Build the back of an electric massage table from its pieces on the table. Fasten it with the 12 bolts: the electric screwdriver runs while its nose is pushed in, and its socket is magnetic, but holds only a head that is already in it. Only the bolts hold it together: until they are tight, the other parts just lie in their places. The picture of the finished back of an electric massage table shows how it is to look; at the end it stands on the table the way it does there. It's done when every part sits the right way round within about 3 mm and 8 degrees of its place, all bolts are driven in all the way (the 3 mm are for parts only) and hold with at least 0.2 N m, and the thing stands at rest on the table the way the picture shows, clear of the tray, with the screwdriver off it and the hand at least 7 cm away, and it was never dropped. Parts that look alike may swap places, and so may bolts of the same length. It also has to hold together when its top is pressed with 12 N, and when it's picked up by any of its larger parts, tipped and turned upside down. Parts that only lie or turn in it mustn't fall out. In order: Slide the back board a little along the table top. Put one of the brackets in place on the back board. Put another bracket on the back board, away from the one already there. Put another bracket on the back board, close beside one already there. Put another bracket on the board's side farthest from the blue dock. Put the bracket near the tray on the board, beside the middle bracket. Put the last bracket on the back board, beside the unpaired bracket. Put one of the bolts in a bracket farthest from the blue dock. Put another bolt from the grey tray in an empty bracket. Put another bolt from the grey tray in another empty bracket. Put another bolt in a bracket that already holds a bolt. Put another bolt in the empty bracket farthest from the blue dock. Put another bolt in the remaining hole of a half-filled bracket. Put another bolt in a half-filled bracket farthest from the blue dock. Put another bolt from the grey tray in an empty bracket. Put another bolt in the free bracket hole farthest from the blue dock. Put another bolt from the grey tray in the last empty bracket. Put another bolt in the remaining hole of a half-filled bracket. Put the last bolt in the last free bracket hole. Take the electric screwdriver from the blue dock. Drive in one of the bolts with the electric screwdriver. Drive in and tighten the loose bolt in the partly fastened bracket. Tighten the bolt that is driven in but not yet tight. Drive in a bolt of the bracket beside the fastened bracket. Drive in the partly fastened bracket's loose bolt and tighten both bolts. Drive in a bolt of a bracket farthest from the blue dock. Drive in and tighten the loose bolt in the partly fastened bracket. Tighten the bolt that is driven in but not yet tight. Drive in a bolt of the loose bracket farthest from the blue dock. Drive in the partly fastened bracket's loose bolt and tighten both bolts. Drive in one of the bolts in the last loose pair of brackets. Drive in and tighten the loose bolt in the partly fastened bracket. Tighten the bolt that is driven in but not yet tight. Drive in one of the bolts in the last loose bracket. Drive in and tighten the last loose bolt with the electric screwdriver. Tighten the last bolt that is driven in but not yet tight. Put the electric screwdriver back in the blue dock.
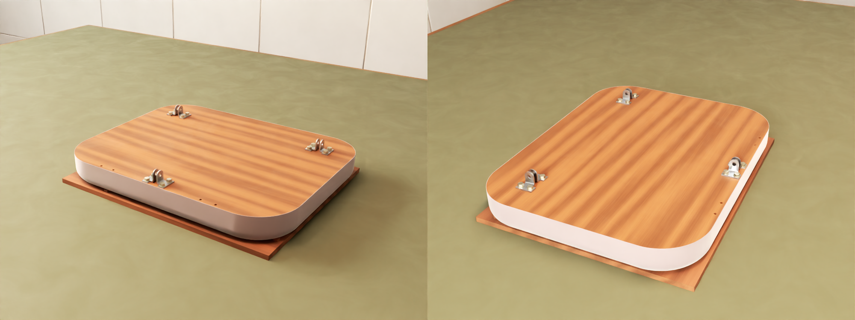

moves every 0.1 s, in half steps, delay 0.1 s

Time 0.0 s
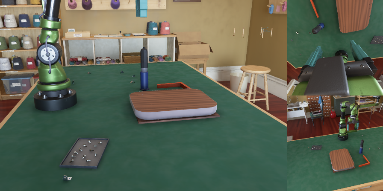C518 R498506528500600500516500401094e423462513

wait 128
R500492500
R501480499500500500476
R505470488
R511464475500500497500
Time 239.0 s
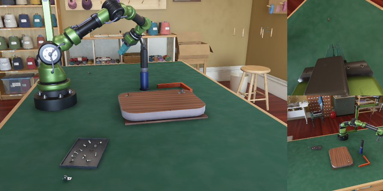C518 R467554620442575532548500588012e467494534

R517446416489498482500
R517450413489500482500
R519458410489500482500
R524466408488498481500
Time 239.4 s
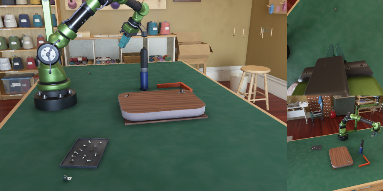C518 R471544602454585526548500588012e458480522

R526470402488500481500
R526472400488502481500
R526476397488512481500
R527480398488522481500
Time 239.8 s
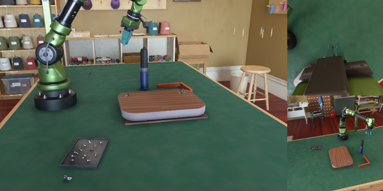C518 R476538580467592520552500586012e444470512

R529484399486534482500
R529488402486546485500
R529492408485558487500
R529496411482564487500
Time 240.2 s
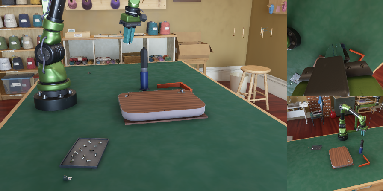C518 R482535560485597518577500564012e427463509

R530502416482568490500
R527508422483570492500
R525512428483572495500
R522514431483572498500
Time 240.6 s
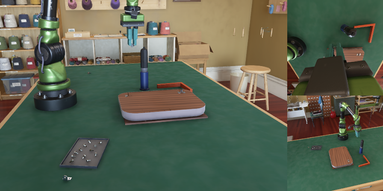C518 R488537543498600509599500517012e419461510

R524516435484572499500
R525518439485572502500
R525518445486574504500
R527520449488574505500
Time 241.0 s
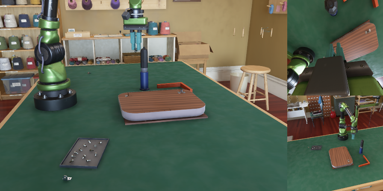C518 R493540529499600499593500464012e422462508

R527520449489572506500
R526520448489572506500
R527522449490574508500
R530524452492574509500
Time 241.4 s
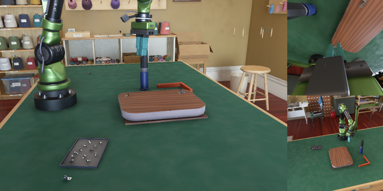C518 R499545518491599493561500421012e432464505

R526528453495572512500
R523530453495572512500
R523532456496574510500
R523532459499574510500
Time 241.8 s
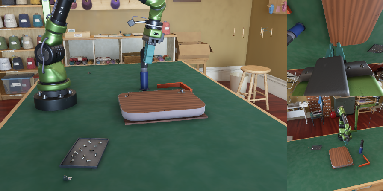C518 R504551509480598498511500401012e443469501

R523534459502572510500e542528471
R522534461502572510500
R522536461502574510500
R521538462505574510500
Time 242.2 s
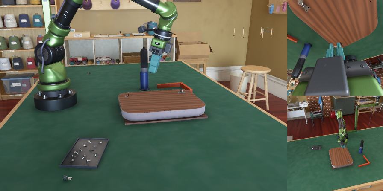C518 R509559500474596511458500409012e451475496

R519542466506572508500
R518544471507570507500
R516542474507566504500
R514542475507560504500
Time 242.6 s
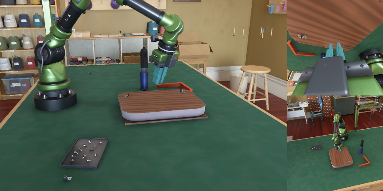C518 R513568493480594529418500443012e456480490

R512542481507550504500
R508538485506540503500
R505532488504526501500
R504526493503512500500
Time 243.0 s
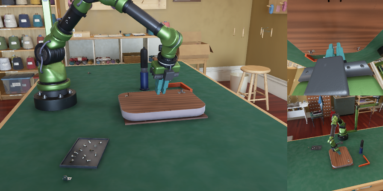C518 R515576490488592538405500470012e458484486

R503522497
R503518500
R501512501
R500508500
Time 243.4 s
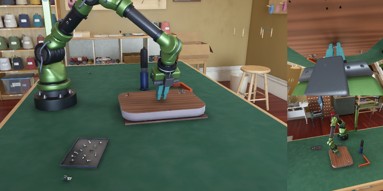C518 R516580490488591539404500471012e459485485

R500506500
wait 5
R500500500500500500518
hold
hold
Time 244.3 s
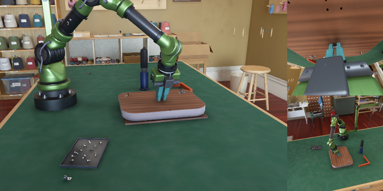C518 R516580490488591539404500471012e459486485

hold
hold
hold
hold
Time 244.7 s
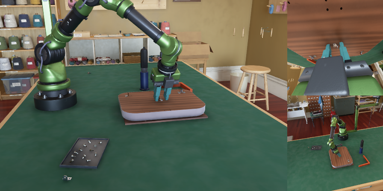C518 R516580490488591539404500471030e459486485

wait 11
R500494500
R501484499
R501476499497508500503
R501476499496520499500e479478505
R501482501491536498500
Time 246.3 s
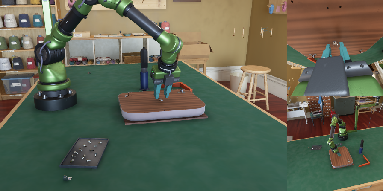C518 R516577489490592538403500475030e457483486

R500490503486554498495
R500496503483564501500
R499498501482570502500
R499498501482570505505
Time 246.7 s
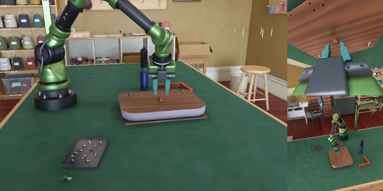C518 R516575490504595529401499515033e451476494

R497496503481570507500
R497498503483570509500
R499502501485570511500
R499502501486566512500
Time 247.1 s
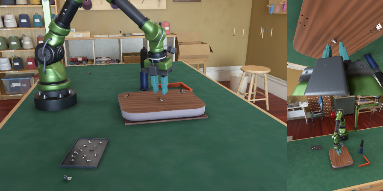C518 R515575490510599513422499563028e449473504

R499502501489560512500
R499502501492552512500
R499502501493544510500
R500504500495534509500
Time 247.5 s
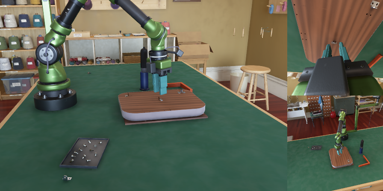C518 R515575491504600502454500589028e452474510

R500506500497528506500e512508505
R500506500499518504500
hold
hold
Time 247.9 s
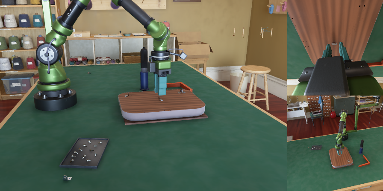C518 R515576491500600500471500596028e454476511

R500500500500500500500
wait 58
R501504499500504500500
R503508497500506500500
R503510497500508500500
